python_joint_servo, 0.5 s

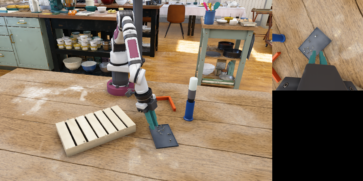R joints -26 48 83 7 56 -65, 403 271 830, -10 27 -96, 86 -47 -22, 12. Camera 1113 360 1376, -86 -20 -47, -23 97 0
arm.servo_j([-0.450, 0.845, 1.456, 0.126, 0.985, -1.127])
arm.gripper.move(0.012)

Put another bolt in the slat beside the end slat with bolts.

arm.servo_j([-0.635, 0.884, 1.462, -0.007, 0.838, -1.419])
